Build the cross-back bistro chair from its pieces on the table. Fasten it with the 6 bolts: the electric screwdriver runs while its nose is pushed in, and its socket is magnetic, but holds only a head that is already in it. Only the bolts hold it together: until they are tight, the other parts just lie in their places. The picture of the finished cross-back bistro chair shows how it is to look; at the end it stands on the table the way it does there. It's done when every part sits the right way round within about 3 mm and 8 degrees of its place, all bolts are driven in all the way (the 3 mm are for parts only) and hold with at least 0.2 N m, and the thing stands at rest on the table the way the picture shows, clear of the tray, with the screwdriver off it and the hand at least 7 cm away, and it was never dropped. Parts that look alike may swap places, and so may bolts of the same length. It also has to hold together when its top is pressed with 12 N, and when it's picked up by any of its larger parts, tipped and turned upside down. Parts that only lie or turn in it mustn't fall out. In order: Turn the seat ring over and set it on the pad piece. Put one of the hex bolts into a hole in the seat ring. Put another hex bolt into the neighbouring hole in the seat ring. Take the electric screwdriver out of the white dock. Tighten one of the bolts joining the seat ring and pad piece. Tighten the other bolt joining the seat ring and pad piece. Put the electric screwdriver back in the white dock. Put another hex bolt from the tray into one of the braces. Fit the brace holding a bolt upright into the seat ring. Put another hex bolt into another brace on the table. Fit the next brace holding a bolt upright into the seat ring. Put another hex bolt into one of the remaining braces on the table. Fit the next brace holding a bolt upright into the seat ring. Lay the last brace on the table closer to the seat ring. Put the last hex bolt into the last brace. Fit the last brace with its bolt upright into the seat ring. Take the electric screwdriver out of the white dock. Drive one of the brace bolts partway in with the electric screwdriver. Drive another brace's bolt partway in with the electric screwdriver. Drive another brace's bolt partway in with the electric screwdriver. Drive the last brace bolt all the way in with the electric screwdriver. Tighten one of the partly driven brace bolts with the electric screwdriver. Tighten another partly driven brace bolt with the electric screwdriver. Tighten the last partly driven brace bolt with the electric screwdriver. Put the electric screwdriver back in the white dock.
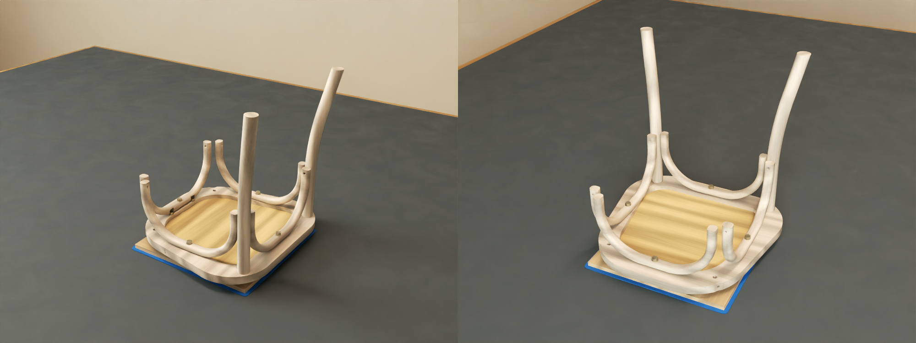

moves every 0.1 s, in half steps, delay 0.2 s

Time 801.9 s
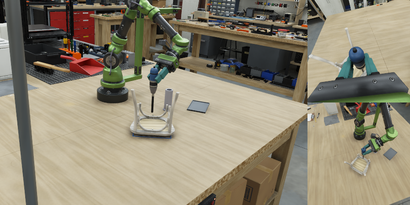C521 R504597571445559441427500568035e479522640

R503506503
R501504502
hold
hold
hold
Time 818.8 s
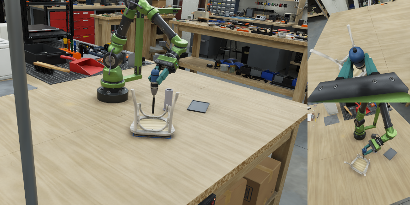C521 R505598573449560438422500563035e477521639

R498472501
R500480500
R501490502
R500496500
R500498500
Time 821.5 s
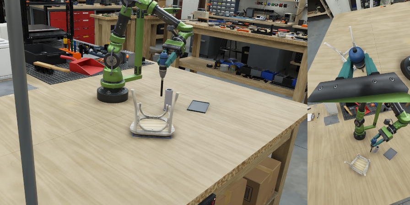C521 R515584593453560435419500559035e472519644

R531484560
R522504542498498501500
R513530525498498501500
R507554511
R501574504501498502500
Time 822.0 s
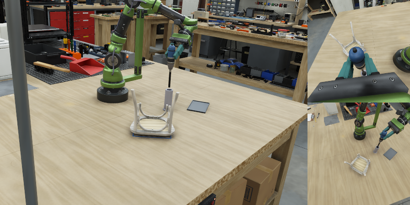C521 R524580611456560433417500555035e476520648

R499584502
R497580503500500500500
R495568503
R497554503
R501540502
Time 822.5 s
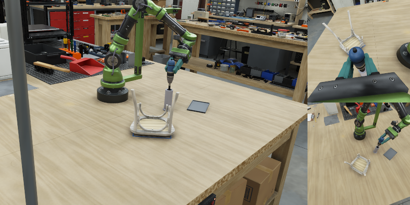C521 R525599613456559432416500554035e484524648

R501524502
hold
hold
hold
hold
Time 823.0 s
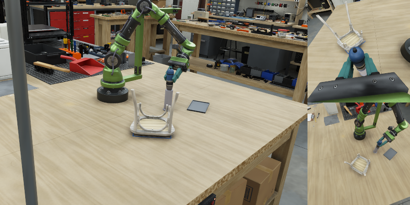C521 R525608613457559432416501554035e489526648

R498502501502500501521
hold
hold
hold
hold
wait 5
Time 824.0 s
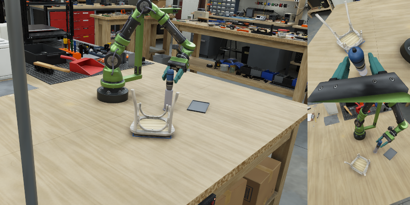C521 R525609613457559432416500554056e489526648

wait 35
R504496507
R510488516
R517478526
R524468537
R527464540
R524468537
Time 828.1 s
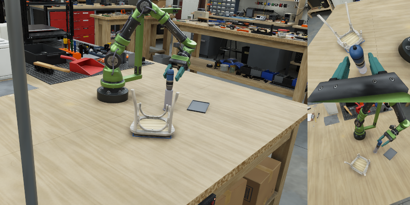C521 R527606617457559432416500554056e489526649

R518474530
R514480523
R509488512
R503496503
hold
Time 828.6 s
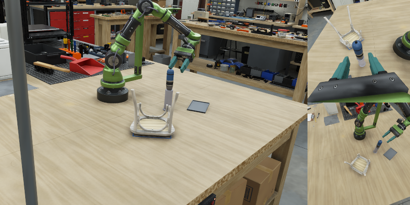C521 R533598626457560432416500554056e490527652

hold
R500500500
hold
hold
hold
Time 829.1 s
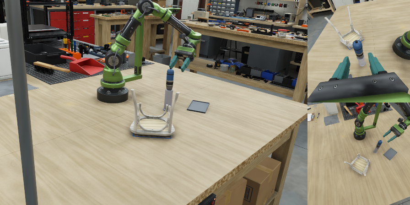C521 R533597626457559432416500554056e491527653

hold
hold
hold
hold
hold
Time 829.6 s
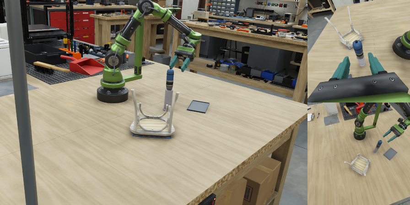C521 R533597626457559432416500554056e491527653

done
